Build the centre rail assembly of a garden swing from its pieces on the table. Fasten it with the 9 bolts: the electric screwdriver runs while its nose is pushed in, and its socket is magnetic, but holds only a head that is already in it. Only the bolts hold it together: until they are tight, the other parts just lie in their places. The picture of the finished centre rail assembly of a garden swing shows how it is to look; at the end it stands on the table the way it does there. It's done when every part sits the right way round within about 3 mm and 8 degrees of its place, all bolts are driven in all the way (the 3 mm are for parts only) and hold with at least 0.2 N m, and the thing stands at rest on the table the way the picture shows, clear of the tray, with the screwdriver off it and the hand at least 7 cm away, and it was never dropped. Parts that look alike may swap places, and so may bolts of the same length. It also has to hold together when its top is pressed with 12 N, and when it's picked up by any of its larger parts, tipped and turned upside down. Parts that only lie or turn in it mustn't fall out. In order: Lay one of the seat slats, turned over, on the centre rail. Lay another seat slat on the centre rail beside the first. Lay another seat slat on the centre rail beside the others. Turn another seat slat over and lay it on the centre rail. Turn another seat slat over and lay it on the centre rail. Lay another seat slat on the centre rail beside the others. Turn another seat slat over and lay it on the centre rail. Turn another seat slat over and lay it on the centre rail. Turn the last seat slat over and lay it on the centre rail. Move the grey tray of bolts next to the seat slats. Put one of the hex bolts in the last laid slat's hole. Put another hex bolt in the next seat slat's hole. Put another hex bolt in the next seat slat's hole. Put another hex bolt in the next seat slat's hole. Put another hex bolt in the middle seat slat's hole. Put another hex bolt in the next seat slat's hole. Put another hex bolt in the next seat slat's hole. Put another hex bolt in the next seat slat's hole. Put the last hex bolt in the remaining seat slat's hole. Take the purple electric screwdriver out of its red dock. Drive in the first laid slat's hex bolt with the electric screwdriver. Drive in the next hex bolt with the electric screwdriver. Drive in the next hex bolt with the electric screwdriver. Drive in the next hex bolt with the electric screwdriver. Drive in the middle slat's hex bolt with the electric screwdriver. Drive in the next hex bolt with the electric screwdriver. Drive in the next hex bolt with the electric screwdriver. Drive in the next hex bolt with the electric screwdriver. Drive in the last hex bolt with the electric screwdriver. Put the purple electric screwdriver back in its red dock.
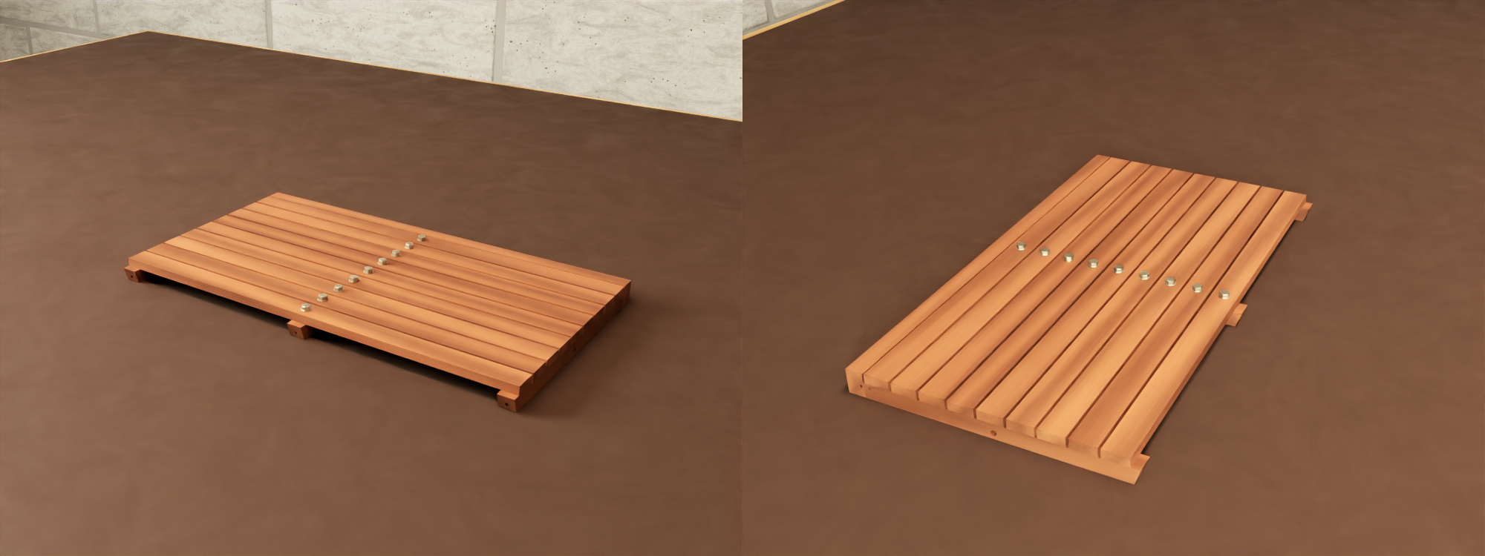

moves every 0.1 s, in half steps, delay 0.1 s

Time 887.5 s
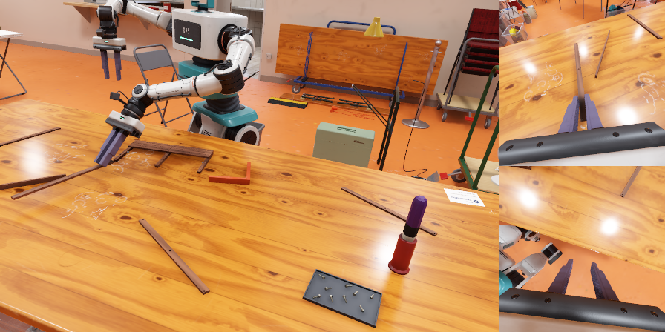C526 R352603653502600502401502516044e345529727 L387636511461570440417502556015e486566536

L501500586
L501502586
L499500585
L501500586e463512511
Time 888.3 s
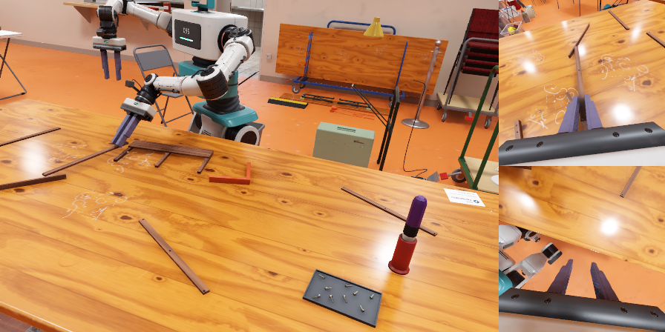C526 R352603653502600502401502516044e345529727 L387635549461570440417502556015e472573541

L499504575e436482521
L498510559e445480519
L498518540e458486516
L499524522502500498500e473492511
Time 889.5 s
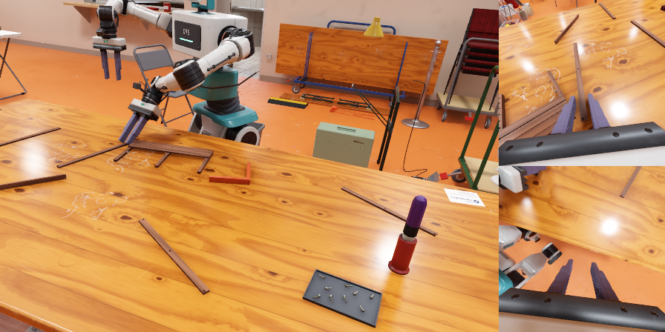C526 R352603653502600502401502517044e345530727 L387643569461570441417502556030e454569548

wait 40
L498496500
L496484499502500498500
L495472495505500497504
L491468486510498492500
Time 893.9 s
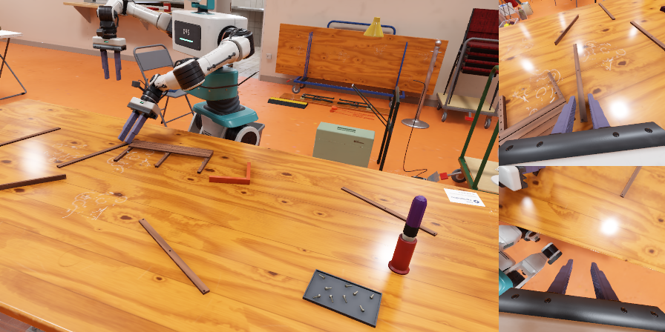C526 R352603653502600502401502516044e345530727 L386640569462571441417502556030e454568548

L486470481517498487503
L481474474522500484500
L478478469526500483505e520460482
L476478466528500481500
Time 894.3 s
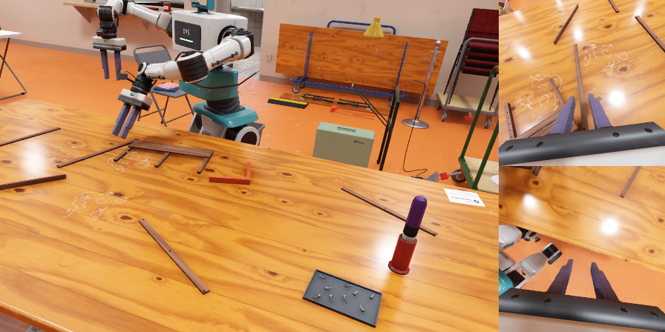C526 R352603653502600502401502516044e345530727 L383634564470582452417503556033e457561544

L476480466529500479504
L476482466529500479500
L476482466529500479500
L474480466531500480500
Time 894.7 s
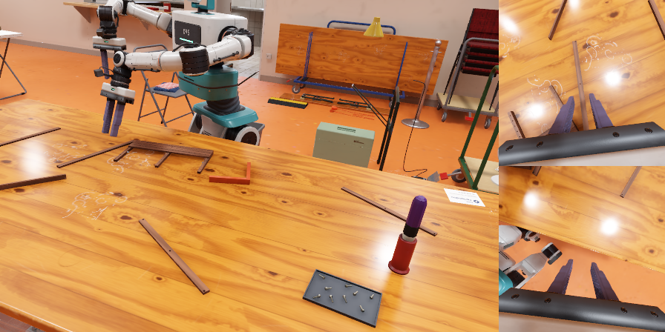C526 R352603653502600502401502516044e345530727 L378630557484595472417503556037e459555543

L476478466528500481503
L480480469524500484500
L483484476521502486500
L487488483514502491500
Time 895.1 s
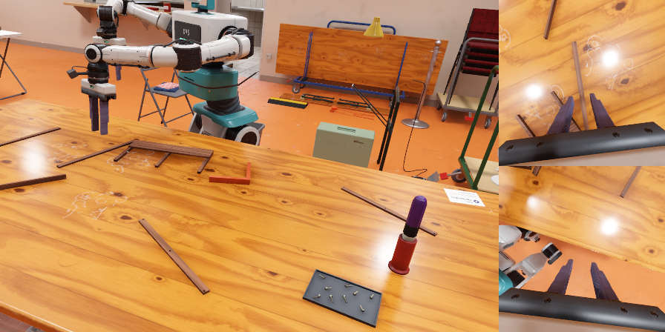C526 R352603653502600502401502516044e345530727 L373625550497600492418502557040e453554546

L494492489507500495500
hold
L498500498
L498500500500500500500
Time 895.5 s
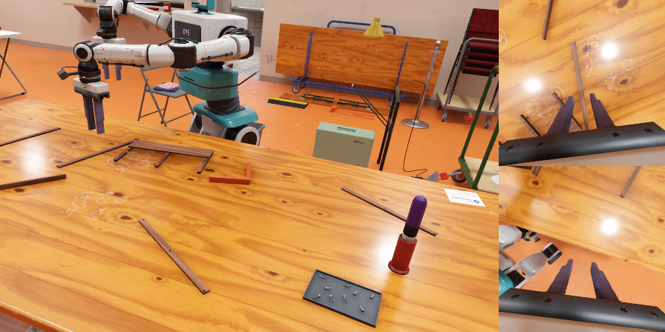C526 R352603653502600502401502516044e345530727 L372624548501600498418502558040e448553549

hold
hold
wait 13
L500508498500500500494
L502532498
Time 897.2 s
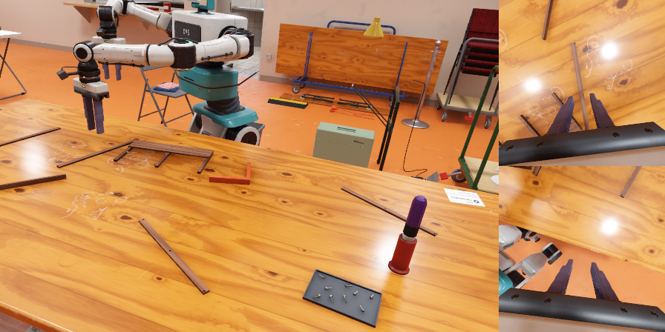C526 R352603653502600502401502516044e345530727 L372624548501600498418502558040e448553549

L504556499500498500488
L502570498
L502570500
L500554500
